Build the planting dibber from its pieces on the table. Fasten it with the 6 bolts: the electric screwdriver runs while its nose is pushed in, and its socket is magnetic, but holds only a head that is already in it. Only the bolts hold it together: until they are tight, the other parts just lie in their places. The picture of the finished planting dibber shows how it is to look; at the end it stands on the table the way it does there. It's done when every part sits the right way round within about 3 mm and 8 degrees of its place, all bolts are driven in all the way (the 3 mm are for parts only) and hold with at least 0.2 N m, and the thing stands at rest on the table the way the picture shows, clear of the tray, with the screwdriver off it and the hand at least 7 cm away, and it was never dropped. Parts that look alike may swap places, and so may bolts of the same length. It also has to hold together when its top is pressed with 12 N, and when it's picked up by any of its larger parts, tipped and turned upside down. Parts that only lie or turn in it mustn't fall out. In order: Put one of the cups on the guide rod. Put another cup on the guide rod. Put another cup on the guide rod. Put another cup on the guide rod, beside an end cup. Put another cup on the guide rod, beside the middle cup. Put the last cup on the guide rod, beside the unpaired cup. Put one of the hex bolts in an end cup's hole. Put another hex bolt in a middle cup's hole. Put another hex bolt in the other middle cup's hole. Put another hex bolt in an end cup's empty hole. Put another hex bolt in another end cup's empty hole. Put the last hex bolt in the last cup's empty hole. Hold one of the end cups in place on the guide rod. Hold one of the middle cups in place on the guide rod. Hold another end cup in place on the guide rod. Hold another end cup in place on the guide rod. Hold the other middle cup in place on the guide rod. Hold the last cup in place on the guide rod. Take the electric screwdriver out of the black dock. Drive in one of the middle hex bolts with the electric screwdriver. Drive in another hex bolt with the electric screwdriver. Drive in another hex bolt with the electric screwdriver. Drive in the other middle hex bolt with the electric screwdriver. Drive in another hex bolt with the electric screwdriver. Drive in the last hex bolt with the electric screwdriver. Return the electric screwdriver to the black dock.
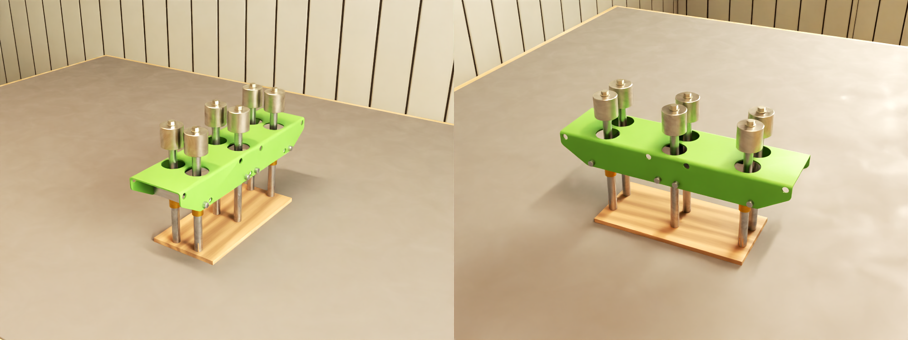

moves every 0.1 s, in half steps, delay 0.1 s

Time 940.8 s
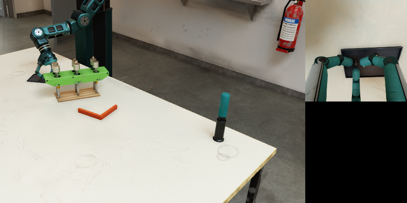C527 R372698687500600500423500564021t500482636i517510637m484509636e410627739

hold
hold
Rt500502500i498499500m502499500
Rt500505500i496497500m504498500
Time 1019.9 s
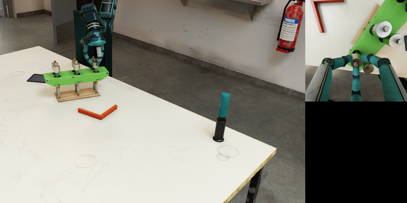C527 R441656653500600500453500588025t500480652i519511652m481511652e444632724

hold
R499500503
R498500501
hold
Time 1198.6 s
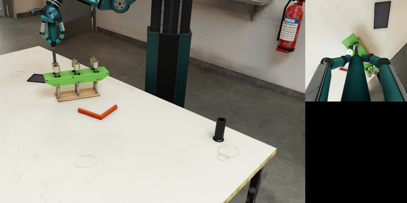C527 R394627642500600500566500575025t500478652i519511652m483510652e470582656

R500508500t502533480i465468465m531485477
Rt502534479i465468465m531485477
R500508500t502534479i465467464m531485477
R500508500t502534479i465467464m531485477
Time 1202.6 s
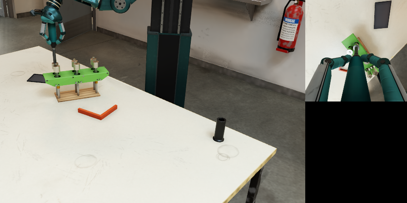C527 R394628643500600500566500575025t500478652i519511652m483510652e470583656

Rt502534479i465467464m531485477
Rt502534479i465467464m531485476
Rt502533480i465467465m532485477
Rt502533480i465467465m532485477
Rt502534480i465467465m531485477
Rt502534479i465467464m531485477
Rt502534479i465467464m532485476
Rt502533480i465467465m532485477
Rt502533480i465467465m532485477
Rt502534480i465467465m532485477
Rt502534479i465467465m532485477
Rt502534479i465467464m532485476
Rt502533480i465467465m532485477
R500506500500500500500t502533480i465467465m532485477
R500486500t502534480i465467465m532485477
R501464504t502534479i465467465m532485477
R516456512t502533480i465467465m531485477
R537456521t502534479i465467465m532485477
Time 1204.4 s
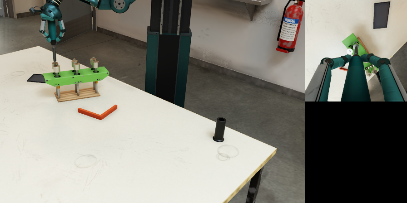C527 R394624643500600500566500575025t500478652i519511652m483510652e470582656

R568472531t502534479i465467465m531485477
R587486538t502534479i465467465m531485477
R582500535t502534479i465467464m531485477
R561508526t502534479i465467464m531485477
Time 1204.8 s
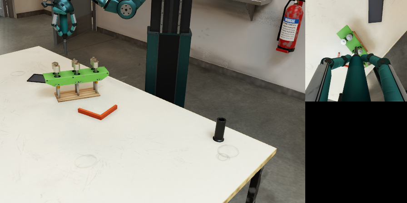C527 R409619650499600500566501575025t500478652i519511652m483510652e478590659

R532516515t502534479i465467464m532485477
R512520505t502534479i465467465m532485477
R501512501t502534479i465467465m531485477
Rt502534479i465467464m531485477
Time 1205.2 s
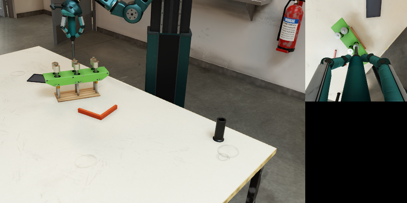C527 R415623652500600500566501575025t500478652i519511652m483510652e485595661

Rt502534479i465467464m531485477
Rt502534479i465467464m532485477
Rt502534479i465467465m532485477
R501498499t502534479i465467465m532485477
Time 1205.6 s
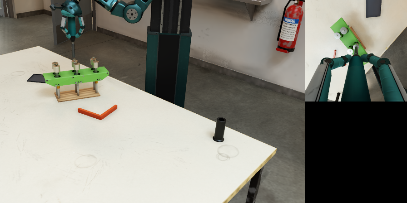C527 R415623652500600500566500575025t500478652i519511652m483510652e485595661

Rt502534479i465467464m531485477
Rt502534479i465467464m531485477
Rt502534479i465467464m532485477
Rt502534479i465467465m532485477
Rt502534479i465467465m532485477
Rt502534479i465467464m532485477
Rt502534479i465467464m532485477
Rt502534479i465467464m532485477
Rt502534479i465467465m532485477
R503500500t502534479i465467465m532485477
R506502498t502534479i465467465m532485477
R504504496t502534479i465467464m532485477
R503504497t502534479i465467464m532485477
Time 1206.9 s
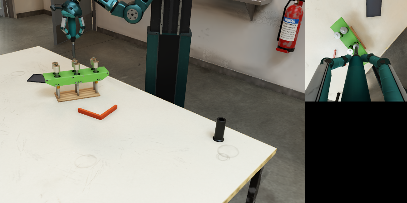C527 R415623652500600500566500575025t500478652i519511652m483510652e486595661

R500502500t502534479i465467464m532485477
R500502500t502534479i465467465m532485477
R500502500t502534479i465467465m532485477
R500502500t502534479i465467465m532485477
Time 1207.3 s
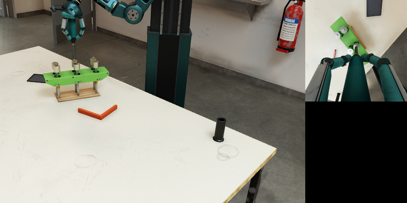C527 R415624652500600500566500575025t500478652i519511652m483510652e486595660

R500500500t502534479i465467465m532485477
R501502501t502534479i465467465m532485477
Rt502534479i465467465m532485477
R503502500t502534479i465467464m532485477
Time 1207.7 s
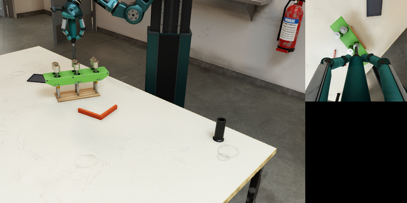C527 R415625652500600500566500575025t500478652i519511652m483510652e487595660

Rt502534479i465467464m532485477
R503504500t502534479i465467464m532485477
R503506500t502534479i465467465m531485477
Rt502534480i465467465m531485477
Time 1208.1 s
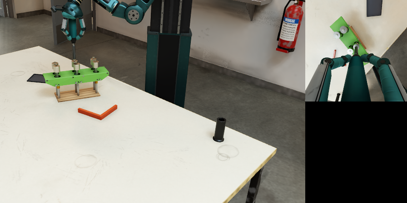C527 R416625652499600500566501575025t500478652i519511652m483510652e487596660

R500506500t502534479i465467465m531485477
R500508500t502534479i465467464m531485477
R501508499t502534479i465467465m532485477
R503510500t502534479i465467465m532485477
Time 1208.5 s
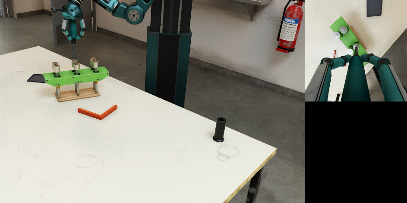C527 R416625652499600500566501575025t500478652i519511652m483510652e487596660

R500504500t502534479i465467465m532485477
Rt502534479i465467465m532485477
R500502500t502534479i465467465m532485477
R500500500t502534479i465467465m532485477
R500498500t502534479i465467465m532485477
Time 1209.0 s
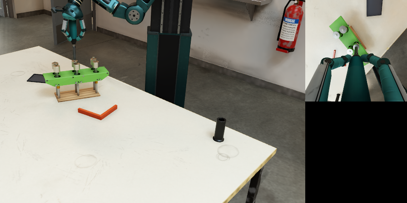C527 R416626652500600500566501575025t500478652i519511652m483510652e487596660

Rt502534479i465467465m532485477
Rt502534479i465467465m532486477
Rt502534479i465467465m532486477
Rt502534479i465467465m532486477
Rt502534479i465467465m532486477
Rt502534479i465467465m532486477
R500498500t502534479i465467465m532486477
Rt502534479i465467465m532486477
R499498499t502534479i465467464m532486477
Rt502534479i465467465m532486477
R501500499t502534479i465467465m532486477
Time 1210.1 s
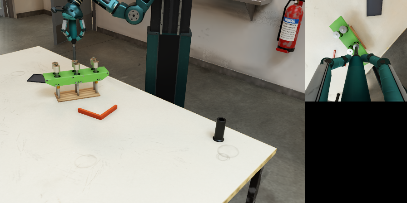C527 R416626652500600500566500575025t500478652i519511652m483510652e487596660

Rt502534479i465467465m532486477
R503500500t502534479i465467465m532486477
Rt502534479i465467465m532486477
R501500501t502534479i465467465m532486477
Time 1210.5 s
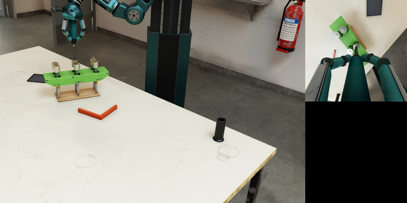C527 R416626652500600500566500575025t500478652i519511652m483510652e487596660

Rt502534479i465467465m532486477
Rt502534479i465467464m532486477
R499500501t502534479i465467464m532486477
R497498500t502534479i465467464m532486477
R499498499t502534479i465467465m532486477
Rt502534479i465467465m532486477
